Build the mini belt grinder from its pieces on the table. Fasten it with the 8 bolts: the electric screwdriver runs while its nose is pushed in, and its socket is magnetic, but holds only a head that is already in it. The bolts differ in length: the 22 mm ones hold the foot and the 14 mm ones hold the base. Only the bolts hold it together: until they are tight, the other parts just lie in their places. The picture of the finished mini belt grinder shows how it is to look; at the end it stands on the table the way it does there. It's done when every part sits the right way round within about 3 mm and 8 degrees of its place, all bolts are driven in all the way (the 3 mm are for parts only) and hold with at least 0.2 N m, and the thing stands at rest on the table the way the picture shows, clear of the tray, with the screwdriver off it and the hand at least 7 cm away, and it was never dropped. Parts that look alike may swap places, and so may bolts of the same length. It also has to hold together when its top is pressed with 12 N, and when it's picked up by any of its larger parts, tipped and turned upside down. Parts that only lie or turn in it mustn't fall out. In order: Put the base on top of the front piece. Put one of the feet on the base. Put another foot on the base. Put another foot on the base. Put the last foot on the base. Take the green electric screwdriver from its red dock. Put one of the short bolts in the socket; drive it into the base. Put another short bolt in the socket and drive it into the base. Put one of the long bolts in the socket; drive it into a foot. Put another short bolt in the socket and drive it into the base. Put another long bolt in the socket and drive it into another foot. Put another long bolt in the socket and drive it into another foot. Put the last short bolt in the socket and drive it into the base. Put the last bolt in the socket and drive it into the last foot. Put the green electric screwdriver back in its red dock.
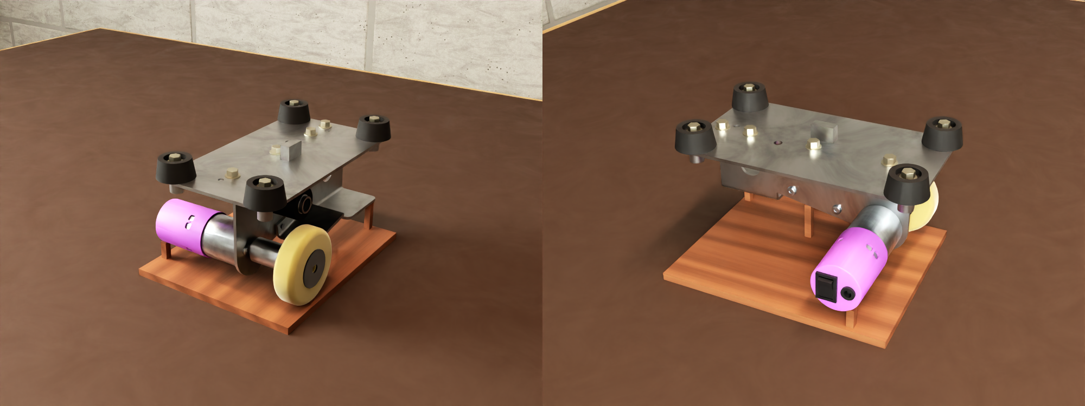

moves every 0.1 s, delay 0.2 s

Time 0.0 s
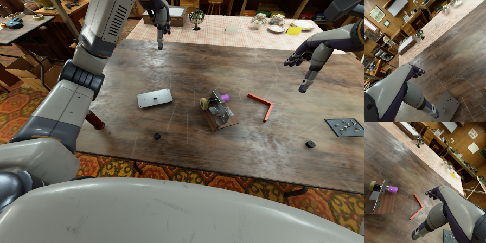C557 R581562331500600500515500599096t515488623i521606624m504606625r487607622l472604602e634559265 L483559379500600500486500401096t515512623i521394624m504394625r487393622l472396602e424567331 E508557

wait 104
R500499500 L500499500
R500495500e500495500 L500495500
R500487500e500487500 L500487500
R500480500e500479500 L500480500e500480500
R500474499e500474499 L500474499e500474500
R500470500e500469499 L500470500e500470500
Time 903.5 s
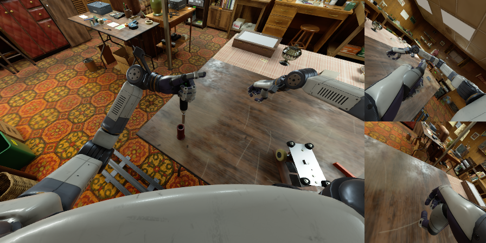C556 R595628374500600500456500590007t517531606i518563608m507544574r490540566l479539560e633562277 L509573320552506415415505448000t554400578i523463560m505469562r488472558l472459573e422614291 E494556

L492511505
L493511505
L496508504501501501500
hold
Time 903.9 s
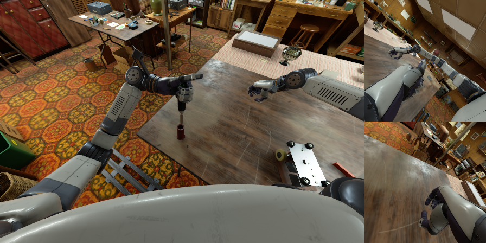C556 R595628374500600500456500590007t517531606i518563608m507544574r490540566l479539560e633562277 L507577322552507415415505448000t554400578i523463560m505469562r488472558l472459573e421615290 E494556

L500500500
hold
hold
hold
hold
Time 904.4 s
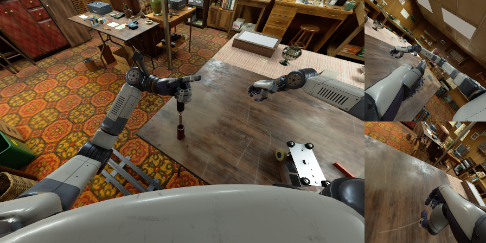C556 R595628374500600500456500590007t517531606i518563608m507544574r490540566l479539560e633562277 L506578323551507414414504449000t554400578i523463560m505469562r488472558l472459573e421615290 E494556

hold
L500502500
L499508500501499500500
L499514500
L499515500
L499513500
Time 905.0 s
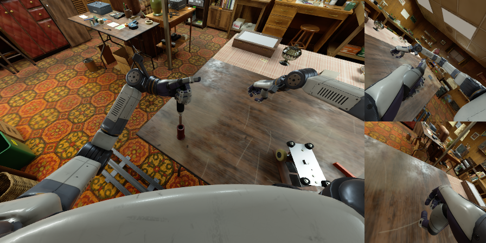C556 R595628374500600500456500590007t517531606i518563608m507544574r490540566l479539560e633562277 L506580323552507415414505448000t554400578i523463560m505469562r488472558l472459573e421615290 E494556

L500510500
L500510500
L500509500
L500511500
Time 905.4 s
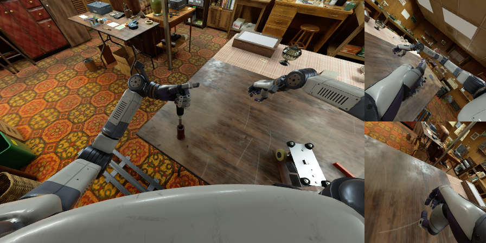C556 R595628374500600500456500590007t517531606i518563608m507544574r490540566l479539560e633562277 L506586323552507415414505448000t554400578i523463560m505469562r488472558l472459573e421617287 E494556

L501515499
L501521499
L500526499
L499528500
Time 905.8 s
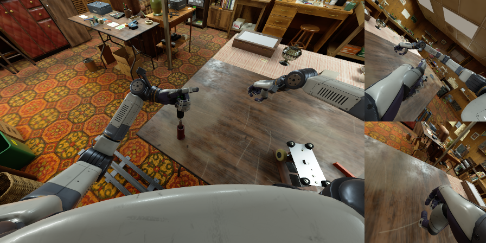C556 R595628374500600500456500590007t517531606i518563608m507544574r490540566l479539560e633562277 L506591323552507415414505448000t554400578i523463560m505469562r488472558l472459573e421619286 E494556

L499526499
L500522499
L500516499
L500512499
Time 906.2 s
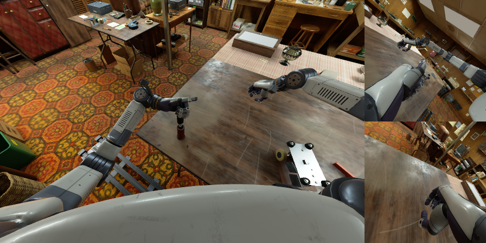C556 R595628374500600500456500590007t517531606i518563608m507544574r490540566l479539560e633562277 L506602323552507415414505448000t554400578i523463560m505469562r488472558l472459573e422622282 E494556

hold
hold
L500499500
hold
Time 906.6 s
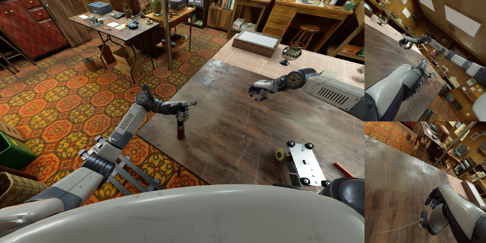C556 R595628374500600500456500590007t517531606i518563608m507544574r490540566l479539560e633562277 L506607322552507415414505448000t554400578i523463560m505469562r488472558l472459572e422623280 E494556

hold
L500501500
L500503500
L500504500
L500504500
L500505500
L500505500
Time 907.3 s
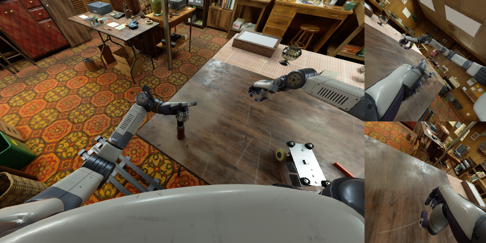C556 R595628374500600500456500590007t517531606i518563608m507544574r490540566l479539560e633562277 L506608323552507415415505448000t554400578i523463560m505469562r488472558l472459572e422623280 E494556

L500505500
L500505500
L499505500
L500500500
